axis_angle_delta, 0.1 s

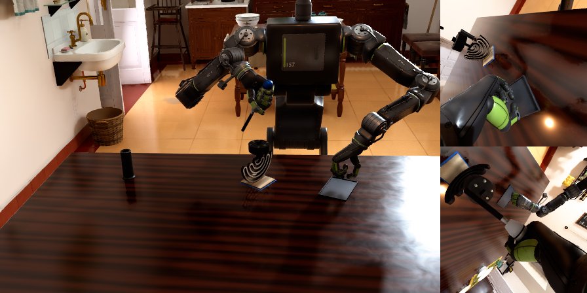R 497 -146 301, 90 15 -41, -35 81 -46, 0, tips 35 63 103, 20 37 69, 5 35 69, -9 31 64, -22 31 61. L 445 141 27, 21 9 -97, 26 95 14, 0, tips 17 -36 106, 19 -58 108, 6 -44 74, -10 -40 66, -22 -39 59. Base. Camera 1986 -103 828, -91 -11 -40, -11 99 -4

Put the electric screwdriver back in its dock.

right position: 0.6 -4.9 0.9; rotation: -0.08 -0.24 -0.97 11.1; thumb: -0.1 0.2 -0.1; index: 0.1 0.7 -1.2; middle: 0.0 1.1 -0.9; ring: -0.1 1.0 -1.0; little: 0.0 0.9 -1.3
left position: 0.0 0.0 0.0; gripper: 0.0; thumb: 0.0 0.0 0.0; index: 0.0 0.0 -0.1; middle: 0.0 0.0 0.0; ring: 0.0 0.0 0.0; little: 0.0 0.0 0.0
base: 0.0 0.0 0.0
